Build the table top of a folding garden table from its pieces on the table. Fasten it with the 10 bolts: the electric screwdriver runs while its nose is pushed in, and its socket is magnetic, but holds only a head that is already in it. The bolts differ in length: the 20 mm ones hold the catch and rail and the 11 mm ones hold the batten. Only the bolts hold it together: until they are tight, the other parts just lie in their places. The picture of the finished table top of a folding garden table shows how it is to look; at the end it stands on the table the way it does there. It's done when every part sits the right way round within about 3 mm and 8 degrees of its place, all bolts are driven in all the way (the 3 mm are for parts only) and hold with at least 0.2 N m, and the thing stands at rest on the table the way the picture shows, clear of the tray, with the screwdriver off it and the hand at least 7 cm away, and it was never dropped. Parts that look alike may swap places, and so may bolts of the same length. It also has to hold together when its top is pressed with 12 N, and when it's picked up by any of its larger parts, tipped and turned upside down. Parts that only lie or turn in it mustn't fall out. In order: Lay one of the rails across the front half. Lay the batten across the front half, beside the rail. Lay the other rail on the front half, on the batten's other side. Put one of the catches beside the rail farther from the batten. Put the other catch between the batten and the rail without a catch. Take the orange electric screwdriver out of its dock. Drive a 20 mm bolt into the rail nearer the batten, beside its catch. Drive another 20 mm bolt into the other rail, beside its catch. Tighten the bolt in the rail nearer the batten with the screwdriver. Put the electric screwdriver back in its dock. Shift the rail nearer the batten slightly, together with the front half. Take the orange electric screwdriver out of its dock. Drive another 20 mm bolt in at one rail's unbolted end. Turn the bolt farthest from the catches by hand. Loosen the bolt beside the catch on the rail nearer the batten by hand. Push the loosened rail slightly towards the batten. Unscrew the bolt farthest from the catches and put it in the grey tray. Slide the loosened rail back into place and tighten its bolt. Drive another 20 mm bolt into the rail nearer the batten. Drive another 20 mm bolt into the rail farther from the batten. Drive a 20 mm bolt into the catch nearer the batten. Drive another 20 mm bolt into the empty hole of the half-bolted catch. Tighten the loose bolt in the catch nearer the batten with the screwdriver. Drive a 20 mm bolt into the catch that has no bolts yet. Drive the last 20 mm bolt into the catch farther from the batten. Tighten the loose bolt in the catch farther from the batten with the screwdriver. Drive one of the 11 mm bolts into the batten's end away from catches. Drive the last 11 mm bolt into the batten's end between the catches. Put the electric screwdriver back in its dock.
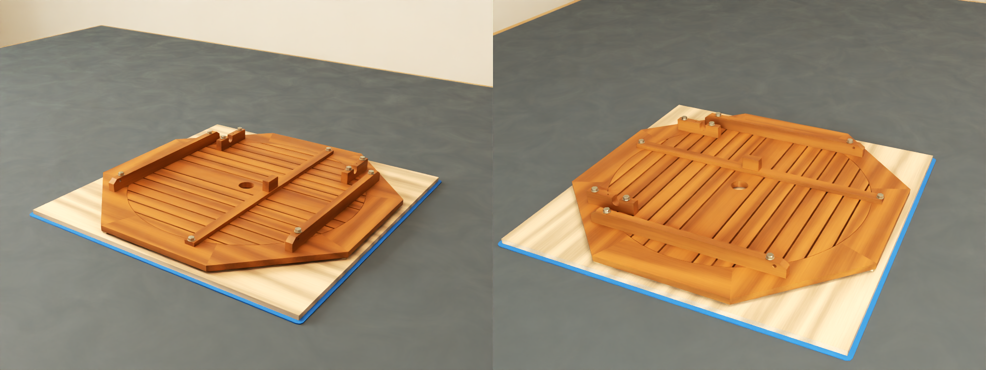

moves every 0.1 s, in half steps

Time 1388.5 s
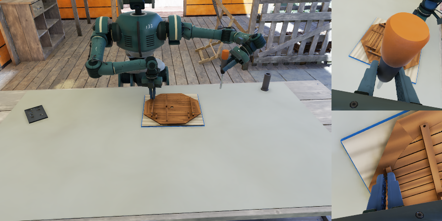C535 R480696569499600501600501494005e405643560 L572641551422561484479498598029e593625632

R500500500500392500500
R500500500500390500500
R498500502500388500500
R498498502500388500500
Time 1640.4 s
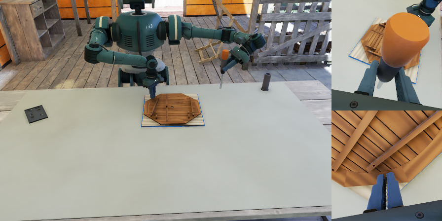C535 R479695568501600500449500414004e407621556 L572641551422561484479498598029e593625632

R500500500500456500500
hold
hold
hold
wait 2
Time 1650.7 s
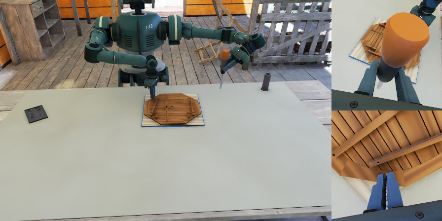C535 R479695568501600500466500406004e407621556 L572641551422561484479498598029e593625632

hold
hold
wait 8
R500500500500500500515
R500500500500500500507
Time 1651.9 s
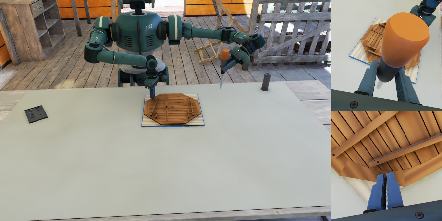C535 R479695568501600500466500406009e407621556 L572641551422561484479498598029e593625632

hold
hold
R498500500500510500500
R500502500500548500500
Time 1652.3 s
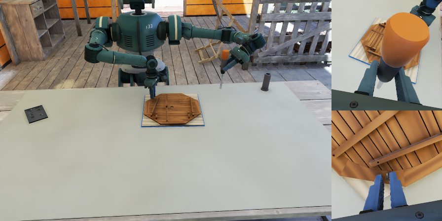C535 R479695568501600500463500407011e407621556 L572641551422561484479498598029e593625632

R500502500500586500500
R500500500500604500500e500500500
R500498500500608500500
R500498500500608500500
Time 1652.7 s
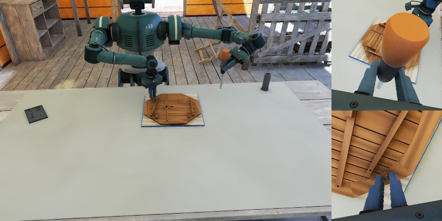C535 R479695568500600499411500454011e407622556 L572641551422561484479498598029e593625632

R498500500500606500500
R498500498500606500500
R500500500500606500500
R500500500500608500500
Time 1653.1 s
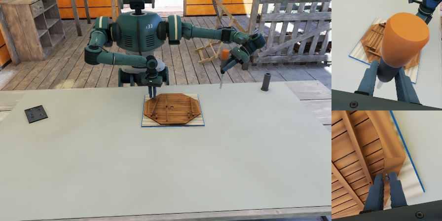C535 R478695569500600499405500532011e407623557 L572641551422561484479498598029e593625632

R500500500500608500500
R500500500500606500500
R500500500500606500500
R500500500500608500500
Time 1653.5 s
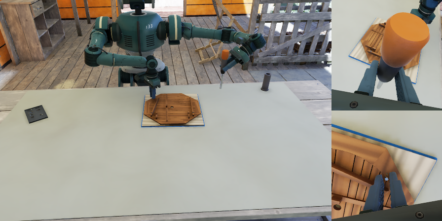C535 R479695569499600500458500591011e406626557 L572641551422561484479498598029e593625632

R500500500498608500500
R500500500498606500500
R500500500500606500500
R500500500500606500500
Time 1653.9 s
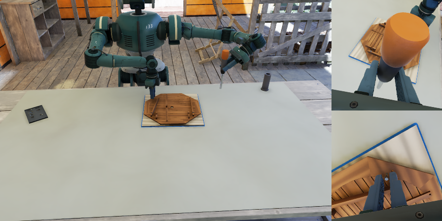C535 R479695569499600500536501593011e406629557 L572641551422561484479498598029e593625632

R500500500500606500500
R500500502500606500500e498508502
R498500502500608500500
R498500500498608500500
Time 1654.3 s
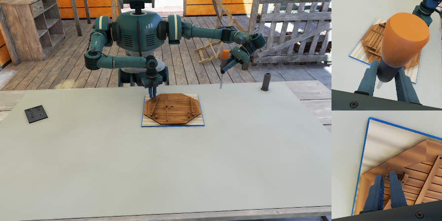C535 R480695569499600500592500539011e405631558 L572641551422561484479498598029e593624632

R500500498500606500500
R502500500500606500500
R500500500500608500500
R500500500500606500500
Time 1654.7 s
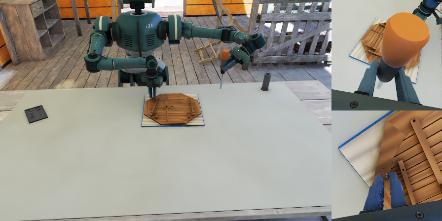C535 R480695569500600500592500460011e405635558 L572641551422561484479498598029e593624632

R498500500500596500500
R498500500500558500500
R500500500500520500488
hold
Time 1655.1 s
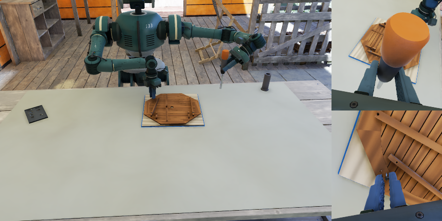C535 R480695568500600500564500423007e404637559 L572641551422561484479498598029e593624632

hold
hold
R500502500500490500500
R500502500500450500500
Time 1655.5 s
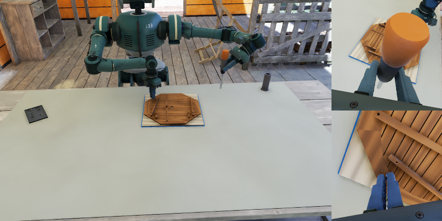C535 R480695568500600500565500424004e405637559 L572641551422561484479498598029e593624632

R500500500500412500500
R500500500500396500500
R500500500500394500500
R500500500500392500500
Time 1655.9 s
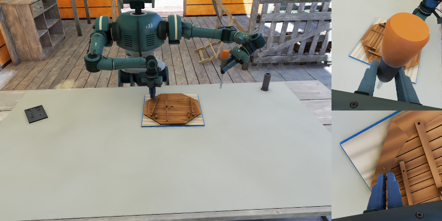C535 R480695569500600500599501488004e405634558 L572641551422561484479498598029e593624632

R500500500500392500500
R500500500500394500500
R500500500500394500500
R500500500500394500500
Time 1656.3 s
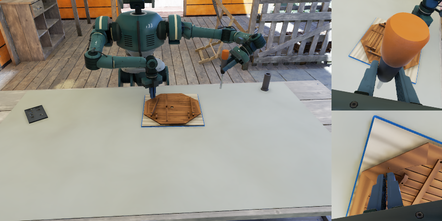C535 R479695569499600500577501563004e405630557 L572641551422561484479498598029e593624632

R500500500500394500500
R498500500500392500500
R498500500500392500500
R498500500500394500500
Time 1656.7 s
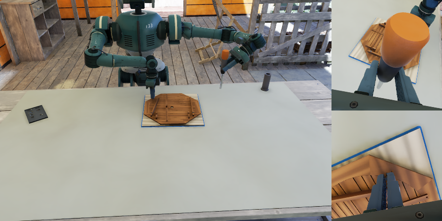C535 R479695569499600500508500600004e406627557 L572641551422561484479498598029e593624632

R500500500500394500500
R500500500500392500500
R500500498500392500500
R500500498500394500500
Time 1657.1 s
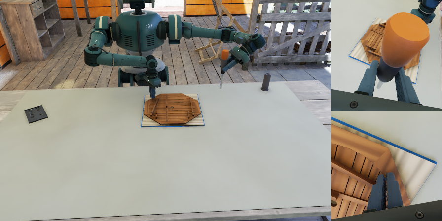C535 R478695569499600500433500575004e406625557 L572641551422561484479498598029e593624632

R500500498498394498500
R498500500498394498500
R500500500500394500500
R500500500500392500500
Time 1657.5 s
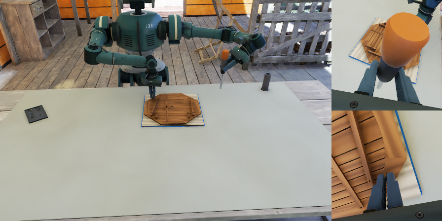C535 R478695568500600500400500504004e406623556 L572641551422561484479498598029e593624632

R500500500500392500500
R500500498500394500500
R502500498500394500500
R502500500500394500500
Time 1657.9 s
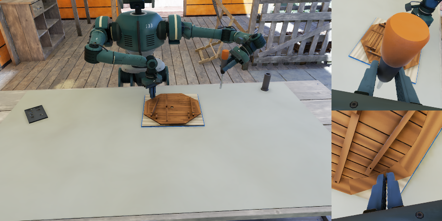C535 R479695568500600500428500431004e407621556 L572641551422561484479498598029e593624632

R502500500498402498500
R502500500498442498500
R502500500500480498500
hold
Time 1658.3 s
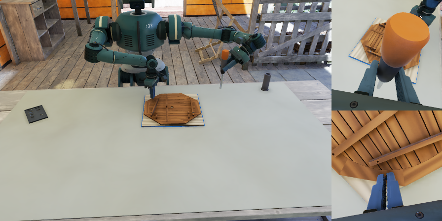C535 R479694568500600500467500406004e407620556 L572641551422561484479498598029e593624632

hold
hold
hold
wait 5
R502498500
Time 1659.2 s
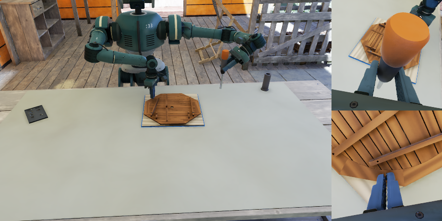C535 R479694568500600500467500406004e407620556 L572641551422561484479498598029e593624632

R502496500
hold
hold
hold
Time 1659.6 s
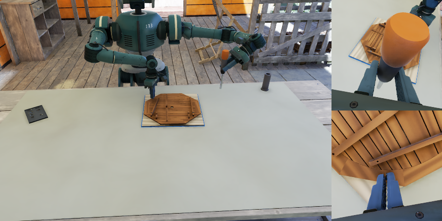C535 R479694568500600500466500406004e407620556 L572641551422561484479498598029e593624632

hold
hold
hold
hold
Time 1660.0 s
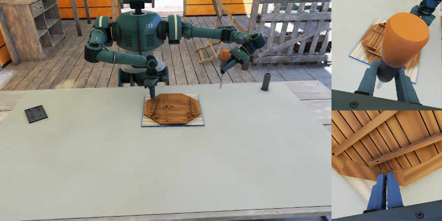C535 R479694568500600500466500406004e407620556 L572641551422561484479498598029e593624632

hold
hold
hold
hold
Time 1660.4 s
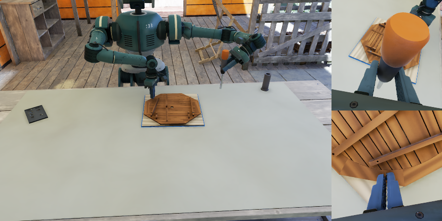C535 R479694568500600500466500406004e407620556 L572641551422561484479498598029e593624632

R502498500
R502500500
hold
hold
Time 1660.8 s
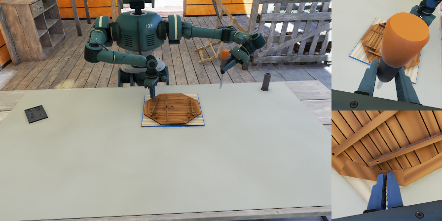C535 R479694568500600500466500406004e407620556 L572641551422561484479498598029e593624632

hold
hold
hold
hold
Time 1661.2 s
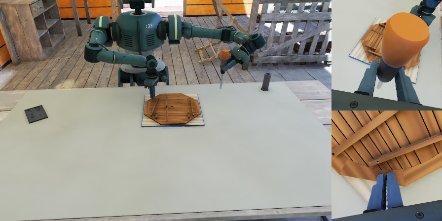C535 R479694568500600500466500406004e407620556 L572641551422561484479498598029e593624632

hold
R502500500500500500514
R502500500500500500507
hold
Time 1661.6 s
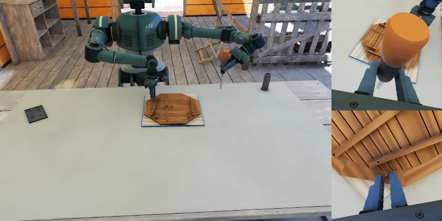C535 R479694568500600500467500406011e408620556 L572641551422561484479498598029e593624632

hold
hold
R498502500500528500500
R498502500500572500500
R500500500500600500500
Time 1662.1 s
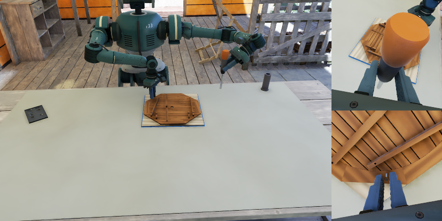C535 R479695568500600500444500417011e407621556 L572641551422561484479498598029e593624632

R500498502500606500500
R500498500500606500500
R500500500500606500500
R500500500500608500500
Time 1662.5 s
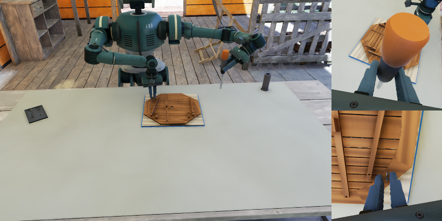C535 R479695568500600500402500482011e407623557 L572641551422561484479498598029e593624632

R500500500500608500500
R500500500500606500500
R500500500500606500500
R500500500500606500500
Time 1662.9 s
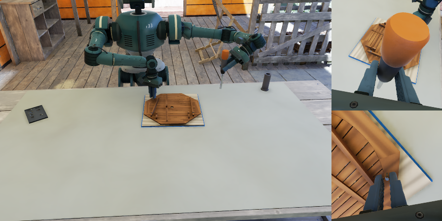C535 R478695569500600500419500559011e406625557 L572641551422561484479498598029e593624632

R500500500500608500500
R500500500500608500500
R500500500500606500500
R500500500500606500500
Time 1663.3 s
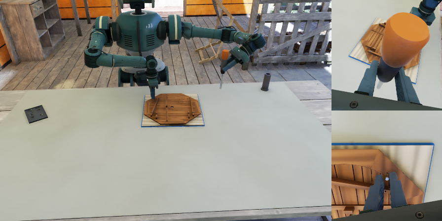C535 R479695569500600500487500599011e406628557 L572641551422561484479498598029e593624632

R500500500500606500500
R498500500500606502500
R498500500500608502500
R500500500500608500500
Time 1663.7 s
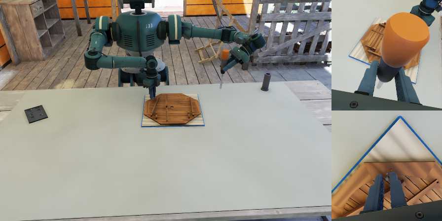C535 R479695569499600500562500578011e405631557 L572641551422561484479498598029e593624632

R500500500498606500500
R500500500498606500500
R500500502500606500500
R500500500500608500500
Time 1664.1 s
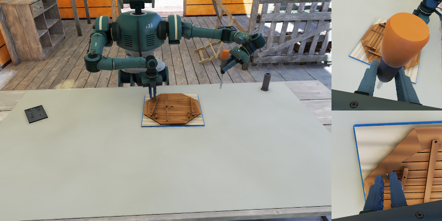C535 R480695569499600500600501510011e405635558 L572641551422561484479498598029e593624632

R500500500500608500500
R500500500500606500500
R500500500500606500500
R498500500500580500500
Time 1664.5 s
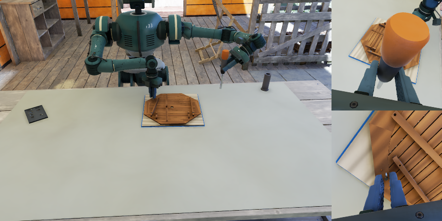C535 R480695568500600500576500435011e405639559 L572641551422561484479498598029e593624632

R500500500500536500488
R500498500
hold
hold
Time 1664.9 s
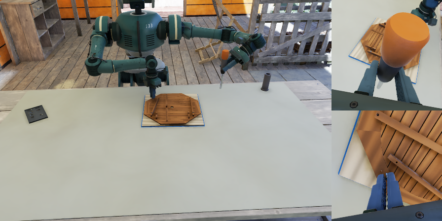C535 R480694568500600500564500423004e405640560 L572641551422561484479498598029e593624632

hold
R500500500500472500500
R500500500500428500500
R500500500500402500500
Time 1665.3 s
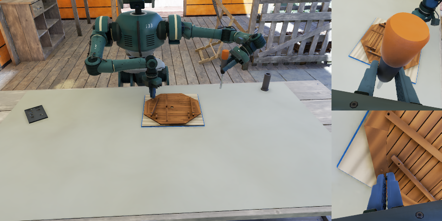C535 R480694568500600500582500442004e405638559 L572641551422561484479498598029e593624632

R500500500500394500500
R500500500500394500500
R500500500500394500500
R500500500500394500500
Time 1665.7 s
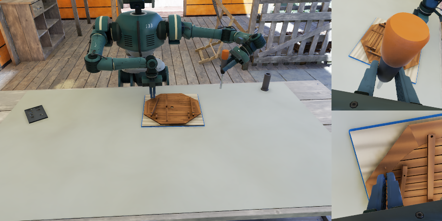C535 R480694569499600500598501518004e405634558 L572641551422561484479498598029e593624632

R500500500500392500500
R500500500500392500500
R500500500500394500500
R500500500500394498500
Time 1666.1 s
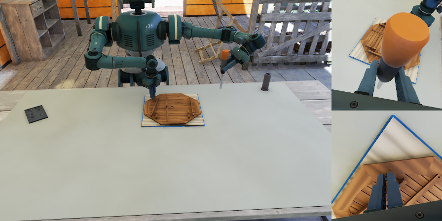C535 R479694569499600500555501583004e406631557 L572641551422561484479498598029e593624632

R500500500500392498500
R500500500500392500500
R500500500500394500500
R500500500500394500500
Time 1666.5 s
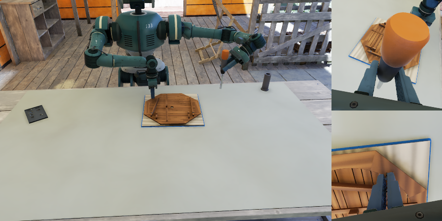C535 R479694569499600500478500598004e406628557 L572641551422561484479498598029e593624632

R500502500500394500500
R500502500500394500500
R500502500500392498500
R500500500500392498500
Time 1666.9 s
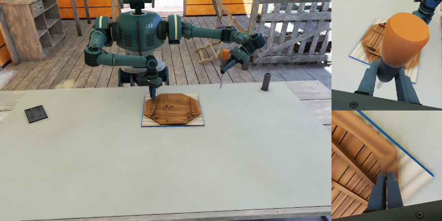C535 R478694569500600499414500552004e406625557 L572641551422561484479498598029e593624632

R500500500500394500500
R500500500500394500500
R500500500500392500500
R500500500500392500500
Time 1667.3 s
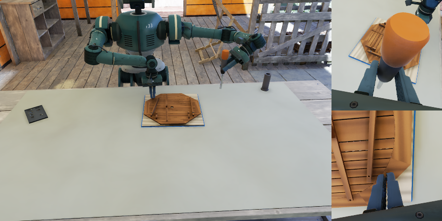C535 R479694568501600500403500474004e406623557 L572641551422561484479498598029e593624632

R500500500500394500500
R500500500500394500500
R500500500500394500500
R500500500500420500500
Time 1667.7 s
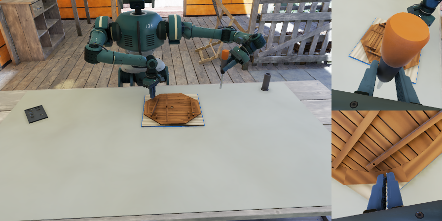C535 R479694568500600500452500412004e407621556 L572641551422561484479498598029e593624632

R500500500500464500500
hold
hold
hold
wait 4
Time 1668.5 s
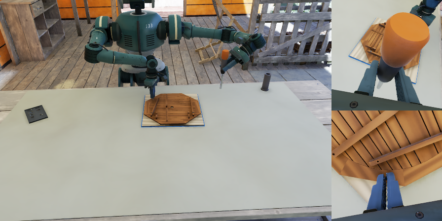C535 R479694568500600500466500406004e407621556 L572641551422561484479498598029e593624632

R500498500
R500496500
hold
hold
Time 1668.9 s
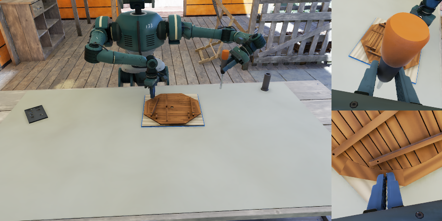C535 R479694568500600500466500406004e407621556 L572641551422561484479498598029e593624632

hold
hold
hold
hold
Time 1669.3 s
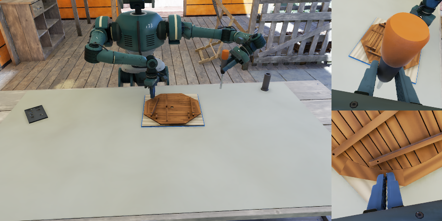C535 R479694568500600500466500406004e407621556 L572641551422561484479498598029e593624632

hold
hold
hold
hold
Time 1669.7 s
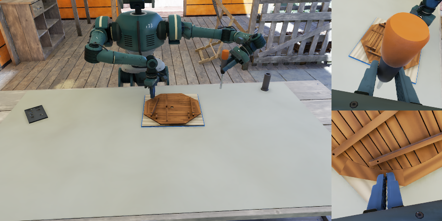C535 R479694568500600500466500406004e407621556 L572641551422561484479498598029e593624632

hold
R500498500
R500500500
hold
